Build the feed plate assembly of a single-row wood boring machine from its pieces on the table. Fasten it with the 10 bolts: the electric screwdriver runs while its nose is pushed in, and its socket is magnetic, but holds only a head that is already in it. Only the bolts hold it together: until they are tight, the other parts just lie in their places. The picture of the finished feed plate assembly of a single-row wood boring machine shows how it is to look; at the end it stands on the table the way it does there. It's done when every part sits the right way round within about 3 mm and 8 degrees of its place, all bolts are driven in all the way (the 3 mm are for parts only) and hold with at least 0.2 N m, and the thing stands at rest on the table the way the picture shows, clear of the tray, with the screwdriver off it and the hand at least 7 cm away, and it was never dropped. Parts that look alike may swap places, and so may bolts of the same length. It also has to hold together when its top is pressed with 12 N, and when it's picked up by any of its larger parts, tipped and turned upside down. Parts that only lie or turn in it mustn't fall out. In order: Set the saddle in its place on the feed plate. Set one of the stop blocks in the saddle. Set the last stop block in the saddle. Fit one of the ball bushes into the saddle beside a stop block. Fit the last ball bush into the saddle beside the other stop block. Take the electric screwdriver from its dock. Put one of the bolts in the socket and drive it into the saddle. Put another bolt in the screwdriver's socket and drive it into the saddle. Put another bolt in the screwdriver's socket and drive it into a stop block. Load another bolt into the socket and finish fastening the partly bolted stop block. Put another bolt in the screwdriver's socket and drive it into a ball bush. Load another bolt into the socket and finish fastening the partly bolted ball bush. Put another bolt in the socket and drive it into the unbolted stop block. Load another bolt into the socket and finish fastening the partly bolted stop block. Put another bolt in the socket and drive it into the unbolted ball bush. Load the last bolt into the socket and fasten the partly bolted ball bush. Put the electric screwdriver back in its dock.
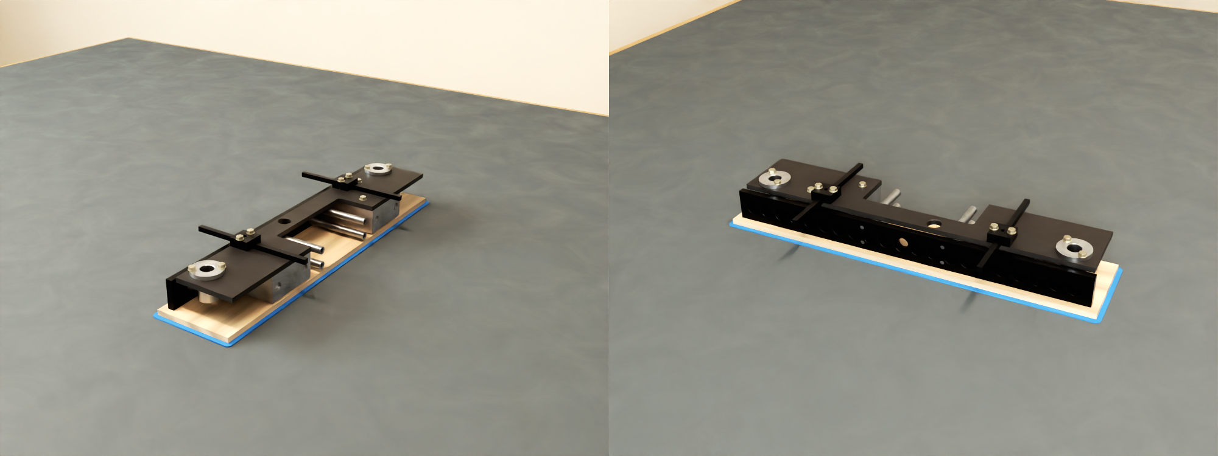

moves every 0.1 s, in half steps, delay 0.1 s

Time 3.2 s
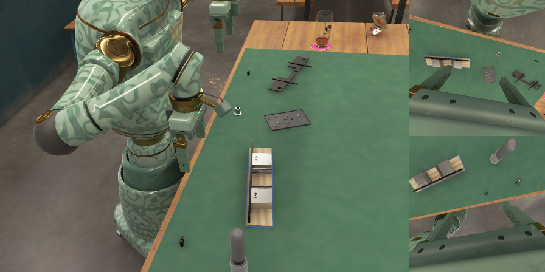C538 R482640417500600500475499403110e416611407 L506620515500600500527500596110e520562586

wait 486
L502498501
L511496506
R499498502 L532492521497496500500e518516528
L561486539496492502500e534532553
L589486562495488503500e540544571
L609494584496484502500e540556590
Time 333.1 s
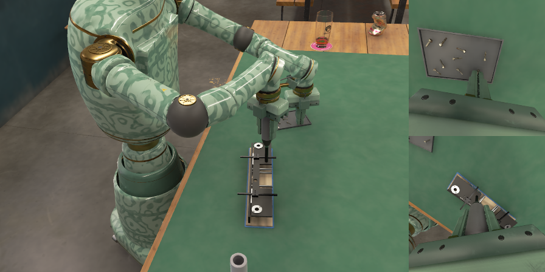C538 R532676474500600499571499430033e482618423 L569710532500600499600500506001e524651589

R499490502 L500478500
R499476502 L496466499497506497500
R499460504 L493458496492516494500
R499446517 L485462490486536486500
R500442531 L480472484481552476500
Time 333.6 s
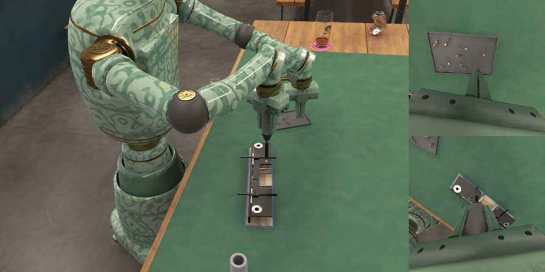C538 R532668475500600500571500430033e482613423 L567702531505600493600494492001e525651595

R502438545 L474480478476562470500
R503434557 L471482476477568465500
R503434562 L469482478479570459500
R502434564 L469482478481568454500
R502438567 L468482476485566449500
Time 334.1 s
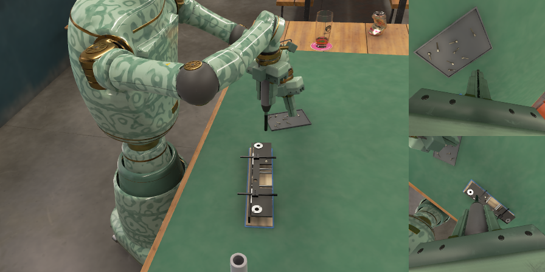C538 R533651490500600499571499430033e489599434 L559697524526589463568456441001e517658611

R505444563 L468480476487562446500
R506464559 L466478478491558441500
R508482553 L468478479492554437500
R510496547 L468478479495550434500
R508506540 L467478481497546431500
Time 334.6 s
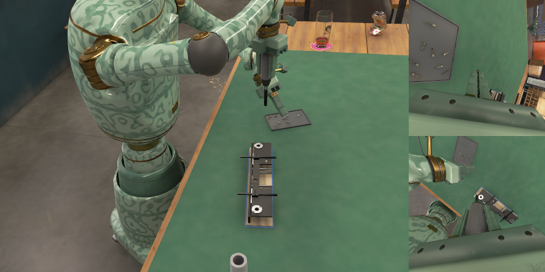C538 R535643506500600499571500430033e495592447 L551691518544564437495432427001e509662623

R506508531 L467478481500542428500
R505504519 L465476479502538424500
L465476479502530422500
L467478481503526420500
L466478482505520421500
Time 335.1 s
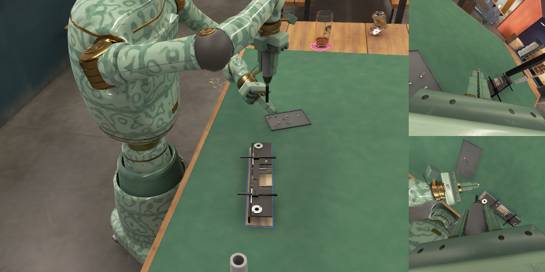C538 R536644511500600499571500430033e497593451 L541684513554529421430464438001e500667628

L469480485504514431500
L478486489502508447500
L485492493502504466500
L493496496501502483500
hold
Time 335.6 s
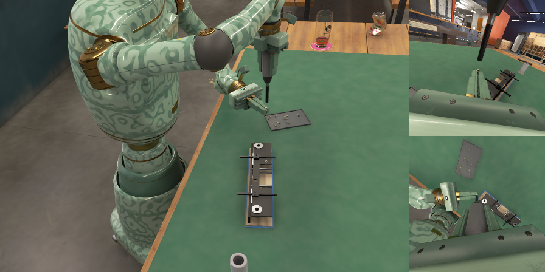C538 R536644511500600499571500430033e497593451 L536680510556507417417499444001e492673627

hold
hold
L500500500
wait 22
R497500500
R496510499
R494520495500502500500
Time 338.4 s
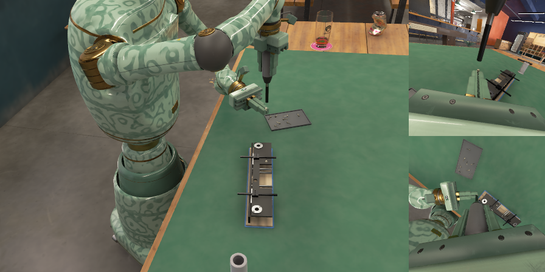C538 R536645511500600499571499430033e497594451 L536681510556507417417499444001e492673627

R495518496
R497512500
R499506502
R498504499
R498502499
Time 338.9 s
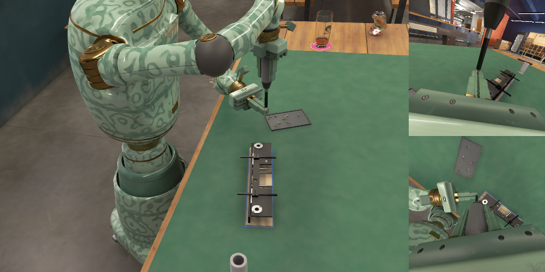C538 R536649510500600499571499429033e497596450 L536681510556507417417499444001e492673627

R498502499
R499504502
R499508502
R497508500
R497508500
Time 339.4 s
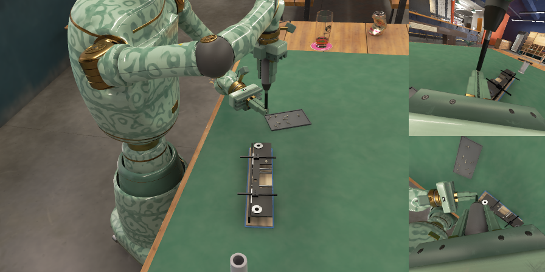C538 R536651510500600499571499429033e497597450 L536681510556508418417499444001e492673627

R497508500
R497508500
hold
R498504499
R498500499
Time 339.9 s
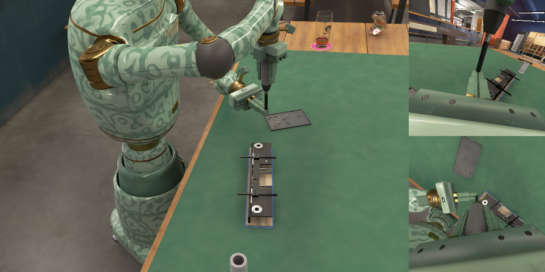C538 R536651510500600499571499429033e497597450 L536681510556508417417499444001e492673627

R497496500
R499496502
R499498502
hold
hold
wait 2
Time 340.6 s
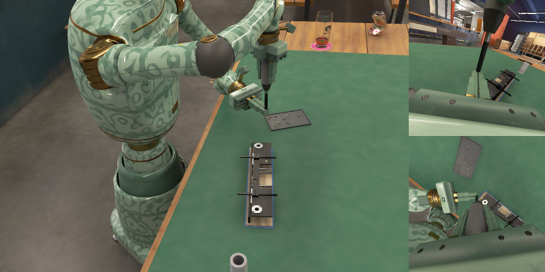C538 R536651510500600499571499429033e497597450 L536681510556507417417499444001e492673627

hold
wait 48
L498498499500500500514
L498498499500500500511
hold
L499500502
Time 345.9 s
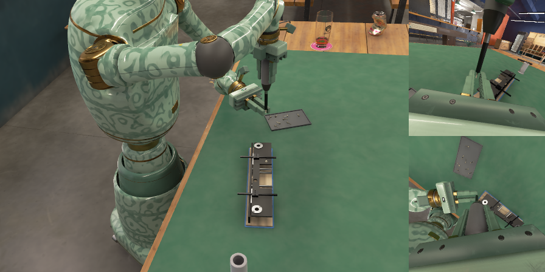C538 R536651510500600499571500429033e497597450 L536681510556507417417499444012e492673627

hold
R498490499
R498482499e500498500 L497498503
R496474489 L495498506
R492472475 L492498509
R486486457 L489496517
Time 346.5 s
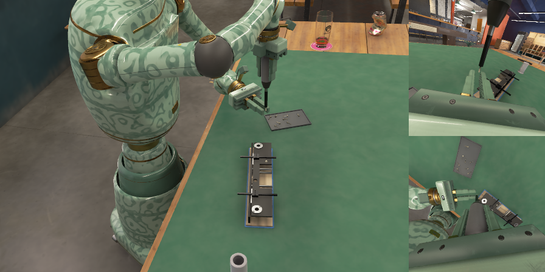C538 R535646507500600499571499429033e496595447 L535680512556507417417499444012e491673628

R478510441 L484494526503500503503
R475534433 L492500529517500511500
R476550431 L505510532534500522496
R478556441 L516524531544500531500
R481552451 L524532527553500536500
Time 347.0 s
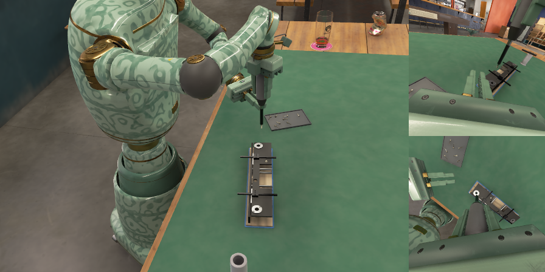C538 R529656490500600500571500429033e488603431 L535683519553533422418499443008e502661635

R483546458 L530534527558500540500
R487540471 L528536528561500542500
R493538484 L529534531566500546500
R496530492 L531532535569500548500
R497520497 L531530538573502549500
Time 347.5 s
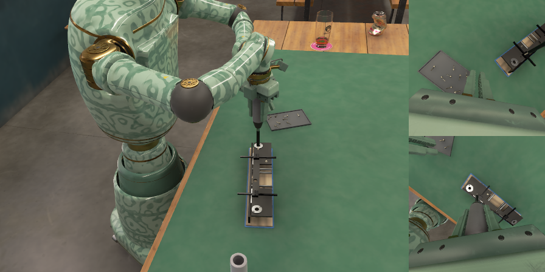C538 R527668483500600499571500429033e484611425 L543693528528587459418499443008e524640623

R497510500 L528528536566502546500
L523528529555500537500
L513534519537500525500
L506542508518500512500
R499496502 L502538504507498504500
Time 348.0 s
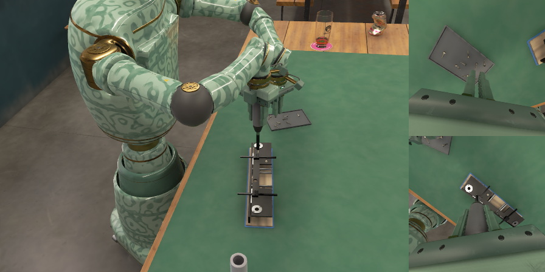C538 R526670483500600499571500429033e484612425 L549703535499600499418499443008e531634604

L500528503
L500514500
hold
hold
hold
hold
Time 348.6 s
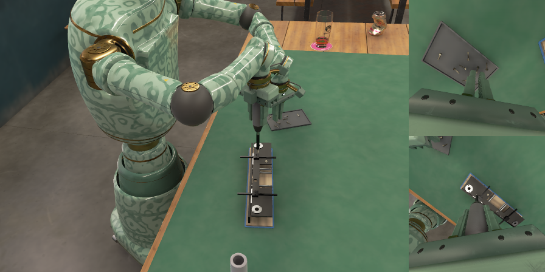C538 R526670483500600499571500429033e484612425 L549707535499600500418500443008e531636603

hold
hold
L499500502
hold
hold
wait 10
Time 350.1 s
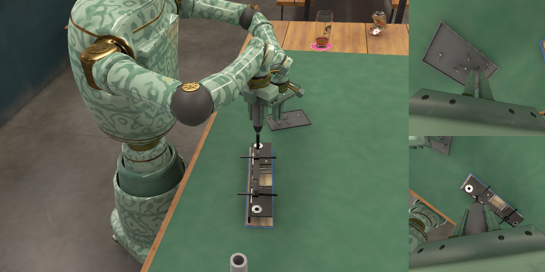C538 R526670483500600499571500429033e484612425 L549707535499600500418500443008e531636603

hold
hold
hold
hold
hold
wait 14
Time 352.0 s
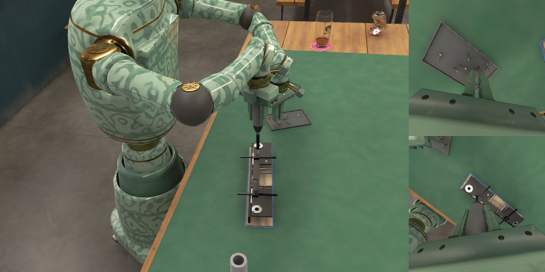C538 R526670483500600499571500429033e484612425 L549707535499600500418500443008e531636603

hold
hold
hold
hold
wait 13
R499500502
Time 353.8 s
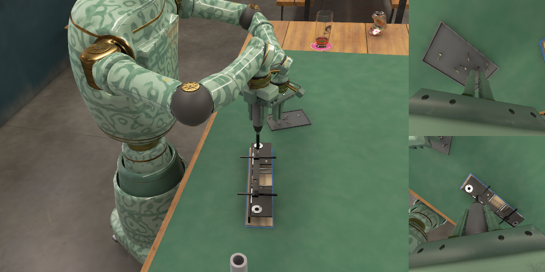C538 R526670483500600499571500429033e484612425 L549707535499600500418500443008e531636603

R499504502
R497506500
R498504499
R500502500
R500500500
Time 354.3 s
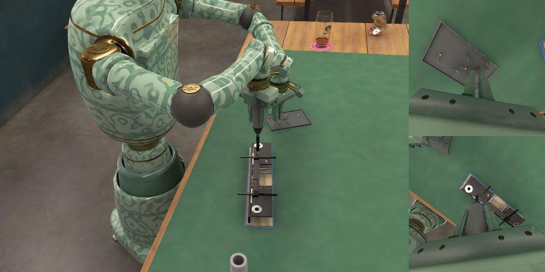C538 R526672483500600499571500429033e484613425 L549707535499600500418500443008e531636603

R500498500
R500498503
R499498504
R496498502
R494496501
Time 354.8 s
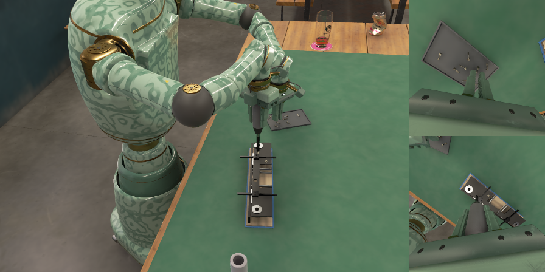C538 R526672483500600499571499429033e484613426 L549707535499600500418500443008e531636603

R496496499
R500496497
R501498496
R501498498
R503498503
